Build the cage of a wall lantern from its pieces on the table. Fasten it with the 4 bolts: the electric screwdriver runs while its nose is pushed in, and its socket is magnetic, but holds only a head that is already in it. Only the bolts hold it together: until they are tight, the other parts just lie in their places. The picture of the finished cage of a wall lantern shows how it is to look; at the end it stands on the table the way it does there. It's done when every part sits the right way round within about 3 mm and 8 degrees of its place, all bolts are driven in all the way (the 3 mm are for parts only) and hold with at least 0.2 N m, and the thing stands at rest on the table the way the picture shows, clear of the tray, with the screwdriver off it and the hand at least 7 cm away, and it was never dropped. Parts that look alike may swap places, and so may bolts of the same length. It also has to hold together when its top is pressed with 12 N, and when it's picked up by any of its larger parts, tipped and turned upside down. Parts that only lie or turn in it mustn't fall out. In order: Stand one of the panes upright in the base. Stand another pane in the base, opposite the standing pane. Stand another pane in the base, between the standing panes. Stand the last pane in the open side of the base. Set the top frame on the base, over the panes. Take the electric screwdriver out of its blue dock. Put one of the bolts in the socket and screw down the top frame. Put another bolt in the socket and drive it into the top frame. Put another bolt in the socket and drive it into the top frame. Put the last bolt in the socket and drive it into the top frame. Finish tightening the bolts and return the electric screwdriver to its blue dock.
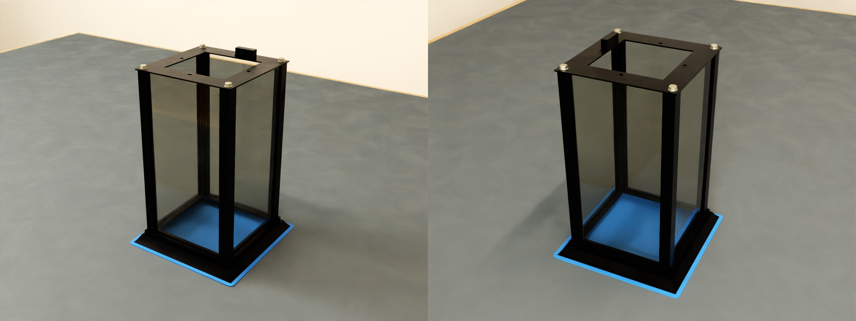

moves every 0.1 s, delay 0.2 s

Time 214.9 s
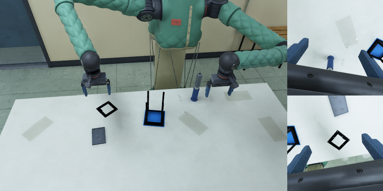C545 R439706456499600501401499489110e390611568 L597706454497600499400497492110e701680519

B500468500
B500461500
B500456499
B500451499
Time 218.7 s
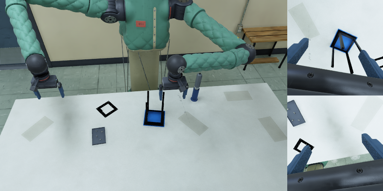C545 R379706451499600501401499490110e330611564 L537706448498600499400497492110e642680513

R495496506499502500500
R495496506499503499500e501499498
R495497507499503499500
R494497507499503499500
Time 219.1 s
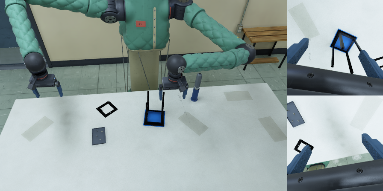C545 R377705453500600500400500492110e328613567 L537706448498600499400498492110e642680513

R493497508499504499500
R492497508499504498500e498502503
R493497509499504498500
R493497510499504498500
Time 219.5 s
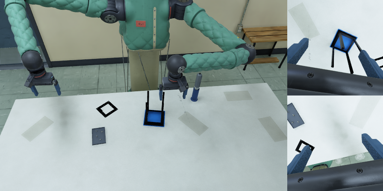C545 R373705456503600498400503498110e326614571 L537706448498600499400497492110e642680513

R493498510499505498500
R493498510499505498500e496505506
R494499510499505497500
R495500511498506497500e496507507
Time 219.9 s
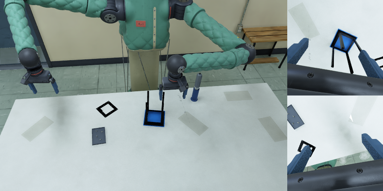C545 R370705459506600496400506505110e322618577 L537706449498600499400497492110e642680513

R495500511498505497500
R496500511499505496500
R498502511499505496500e495511506
R500503511499506496500
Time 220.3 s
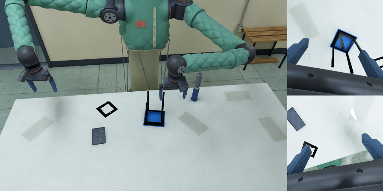C545 R367705463510599493401511512110e319623584 L537706449498600499400497492110e642681513

R501502511499505495500
R503503510499505495500
R504504510499505495500
R507504509499505495500
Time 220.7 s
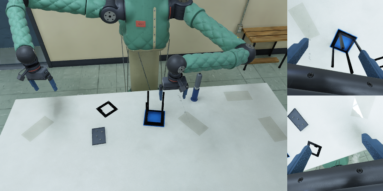C545 R367707467517598490404519520110e315631590 L537706448498600499400497492110e642681513

R509505508499505494500e495521503
R511505508499504494500e495526502
R513505507499504494500e495529501
R516504506499503494500e495533499
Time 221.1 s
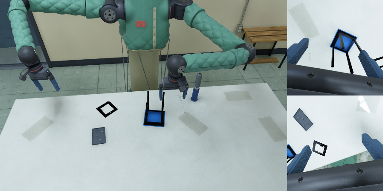C545 R370710469524596487407527527110e313639595 L537706448498600499400497492110e642681513

R519503506499503494500e496536497
R522504505499503493500e496542496
R524503503499502493500e497547494
R526502502499501493500 Le496500497
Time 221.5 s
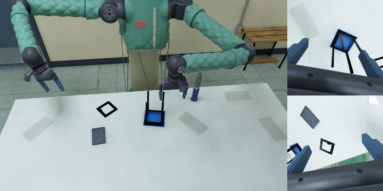C545 R376712470531594485411534530110e311646597 L537706448498600499400497492110e642681513

R528503502499501493500
R529498501499501494500e500550488
R532500503499500494500 Le495504498
R537497500499500493500e504550481
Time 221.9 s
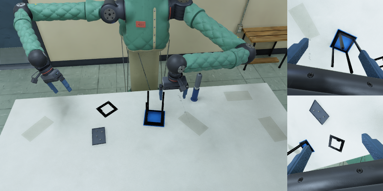C545 R389715470541589483417545533110e311657595 L537706448498600498400497492110e642680513

R537500500500500493500
R539493498499499493500e507536476
R541494499499498494500e508534474
R540490499499498495500
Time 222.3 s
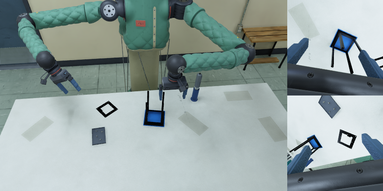C545 R403714470549585482421552532110e311671590 L537706448498600499400498492110e642681514

R540490500499498495500e510526473
R540491502499498495500e510521473
R540488502499498495500e512520471
R540487502500497496500e513520470
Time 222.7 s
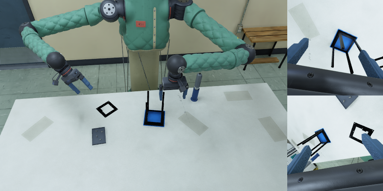C545 R420711469556581483424559529110e314682581 L537706448498600499400498492110e642681513

R540486502499497496500e514516470
R540486504499497496500e514514470
R539486505499496497500e514512469
R538485506499496497500e514510469
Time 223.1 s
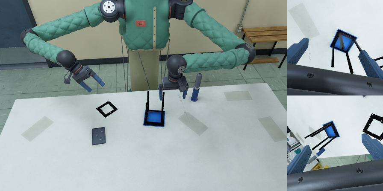C545 R437706469561577484427563526110e319687570 L537706448498600499400498492110e642680513

R537484507499496497500e515507470
R535485507499497498500e515505471
R534485508499497499500e515503471
R533486509499496499500e515503472
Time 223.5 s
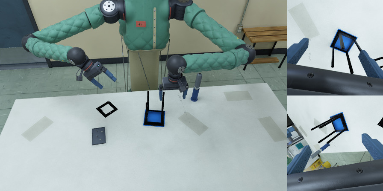C545 R453701471565575487428566521110e323690559 L537706448498600499400498492110e642681513

R531485509499496499500e515501473
R529486510500497499500e515499475
R529487511499496499500e515498475
R527488511499496500500
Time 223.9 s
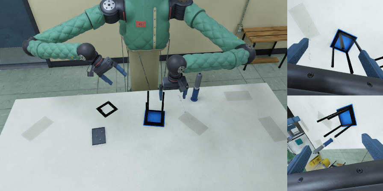C545 R467695474567574489428567516110e329689548 L537706448498600499400498492110e642681513

R525488511499497500500e514497478
R523488510499497500500
R521489510499497500500e513494481
R519491510499498500500
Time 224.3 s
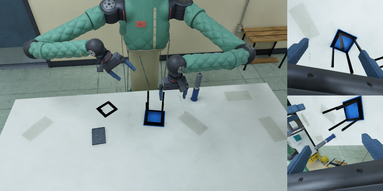C545 R478690478567573492427568512110e334687539 L537706448498600499400498492110e642681513

R519490510499498501500e512494483
R517492509499498501500
R515492509499498501500e510494486
R513494509500498500500
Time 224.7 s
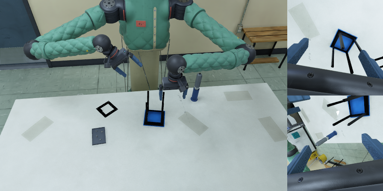C545 R485687481567574493427567509110e338684532 L537706448498600499400498492110e642681513

R512493507499498500500e508495489
R510495506
R509495506500499501500
R508495506500499501500e507498492
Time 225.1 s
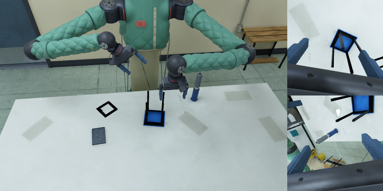C545 R491685484567574494426567505110e341681528 L537706448498600499400498492110e642681513

R506496504
R504497503
R503499503500499500500
hold
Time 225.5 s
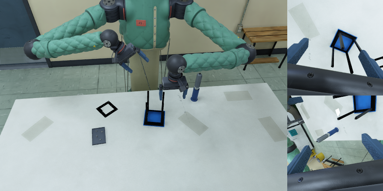C545 R494684486566575495425566505110e343679525 L537706448498600499400497492110e642680513

hold
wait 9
R501498502500500500481 L502500502
L506503503500498500500e503498502
R501498501499500500460 L512507504500495500500e509492506
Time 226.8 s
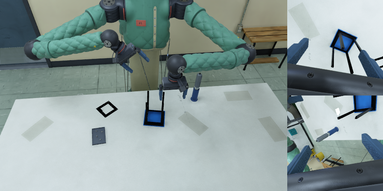C545 R494684486566575496425566504110e344679525 L537706448498600499400497492110e642680513

R501498502499501500460 L521513506500491500500e518487511
R502498503500501500460 L527520508500488500500e522494516
R502498502500500500476 L533528509500486500500
L534530508499485501497
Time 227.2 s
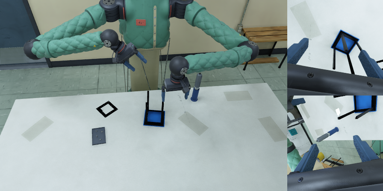C545 R494683486566575495425567504068e343679525 L542710450498600498401498485110e647676517

L534537510500485501500
L532537509500486500496
L530540509500487500500
L528539508500488500500
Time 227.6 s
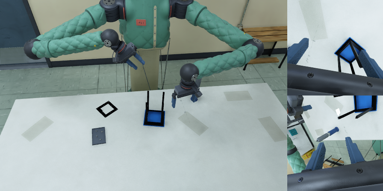C545 R495683486566575495425567504044e343679525 L556724453498600498407497464107e658681527

L528540508500488500500
L526540508499489500500
L523537507499490500500
L519531505500492500500
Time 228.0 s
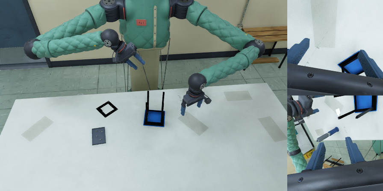C545 R495683486566575495425567504044e343679525 L569741456498600498415497447106e666688537

L515525504500494500500
L511518504500495500500
L507511504
L503506502500498500500
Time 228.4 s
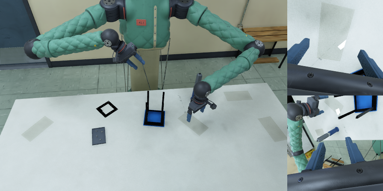C545 R495683486566575495425567504044e343679525 L577756458498600497422497437106e670693544

hold
L500499501
hold
hold
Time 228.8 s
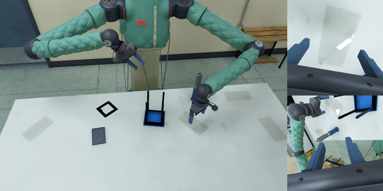C545 R495683486566575495425567504044e343679525 L579760459498600497425497434106e671695546

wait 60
L499502501500500500503
L497508502
L495516504499501500494
L494524505e494510494
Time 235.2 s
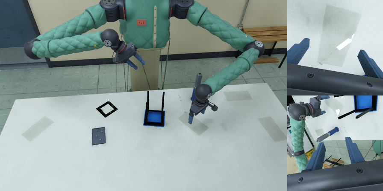C545 R495683486566575495425567504044e343679525 L579761459498600497425497434107e671695546

L495526504
L497521503
L499513502500500500500
L500509502
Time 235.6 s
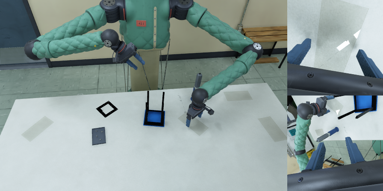C545 R495683486566575495425567504044e344680525 L577771461498600497424497435100e670699545

R500499502 L500504501
L500501500
hold
hold
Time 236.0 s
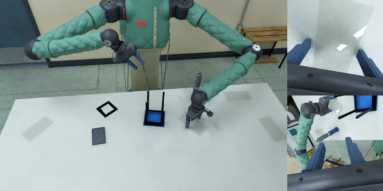C545 R495683486566575495425567504044e344679525 L577775461499600497424497435100e669700545

L500500500500500500472
hold
hold
hold
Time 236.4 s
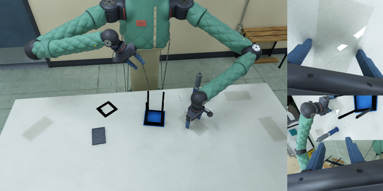C545 R495683486566575495425567504044e344679525 L576775461499600497424497435087e669701545

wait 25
L501498501
L501497501
L500491501
L500483501
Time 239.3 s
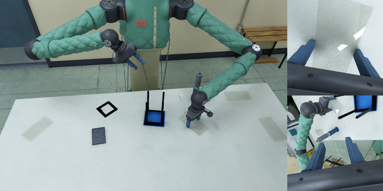C545 R495683486566575495425567504044e344679525 L577775461499600497424497435085e669701545

L500472501
L500463502
L498457505
L496453509500499501500
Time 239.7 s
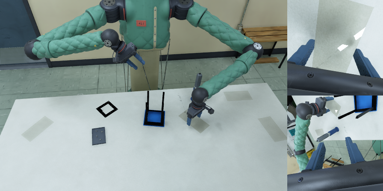C545 R495683486566575495425567504044e344679525 L577766461499600497424497435085e670698545

L493454516500497503500
L490459522501496505500
L486461526501494507500
L483463528502491510500
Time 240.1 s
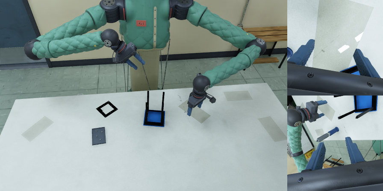C545 R495683486566575495425567504044e344679525 L575750464497600497425495433085e672691546

L482465527503490512500e507494509
L480466525504489513500
L478468522504488513500
L477469519504488513500
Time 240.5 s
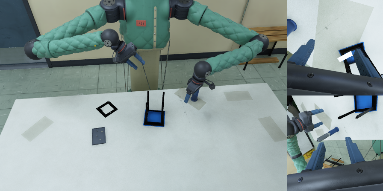C545 R495683486566575495425567504044e344679525 L567733477482598498437487424085e677688551

L476471515505489513500
L473472512506489513500
L472474509506489513500
L471475506506489513500
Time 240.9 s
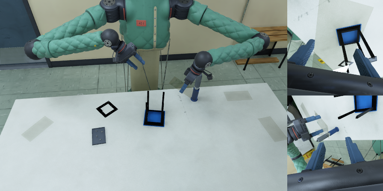C545 R495683486566575495425567504044e344679525 L558720485464593500454482413085e679687554

L471478503507490513500e493505491
L470479500507490513500
L468480497507490513500
L467481495508491513500
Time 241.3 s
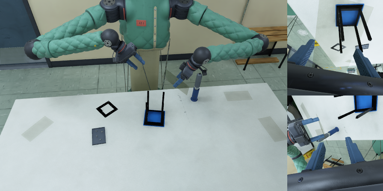C545 R495683486566575495425567504044e344679525 L545711487447585502472484405085e677688552

L467482494508491512500
L469486494507492511500
L471490495506494509500
L475494497504496506500
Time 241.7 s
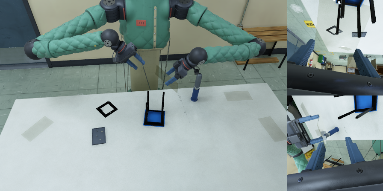C545 R495683486566575495425567504044e344679525 L531704484432574503487492401085e672692546

L478497500502497504500
L481501502501499502500e488504487
L484503502
L486502502
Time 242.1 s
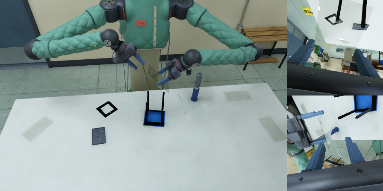C545 R495683486566575495425567504044e344679525 L520703483426568503493497400085e666696540

L490502502
L493501502
hold
hold
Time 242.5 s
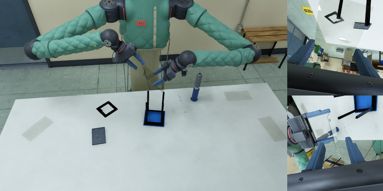C545 R494683486566575495425567504044e344679525 L515704483426568503493497400085e663696536

L501498501
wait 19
R501499501500500500497
R503501501500500500507
R507505501500500500492
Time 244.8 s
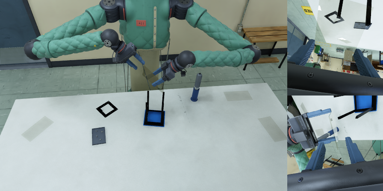C545 R495683486566575495425567504044e344679525 L514704483426568503493497400085e662697536

R512511501
R517516501500500501481
R520519500
R521520499499501500491
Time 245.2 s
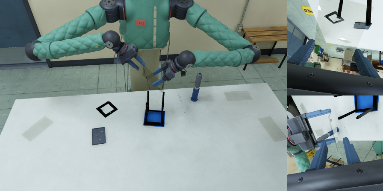C545 R497686486566575495426567504033e345681523 L514704484426568503493497400085e662697536

R517518500
R513513501500500500496
R508506501
R504503501
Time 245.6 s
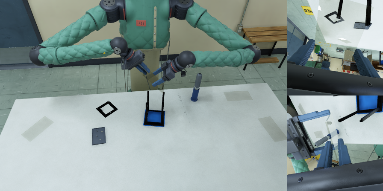C545 R505695486566575494425566505013e351686518 L514704483426567503493497400085e662697536

hold
hold
R500499501500500500491
hold
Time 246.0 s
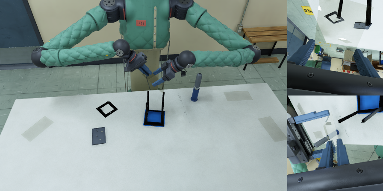C545 R507697486566575495425566505009e353687517 L514704484426567503493497400085e662697536

hold
R501498501
hold
hold
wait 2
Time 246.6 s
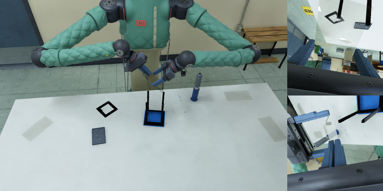C545 R507697485566575495425566504002e353687517 L514704483426568504493497400085e662696536

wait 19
L499499501499500500517
hold
hold
hold
L501498501
L505495501
L510490501
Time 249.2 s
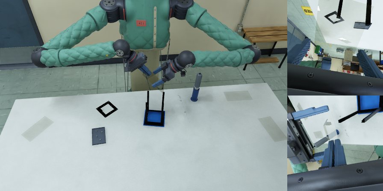C545 R507697485566575495425566505002e353687517 L514704483426568503493497400102e662697535

L518482500500500500505
L526476499500500500503
L534470498
L538467498
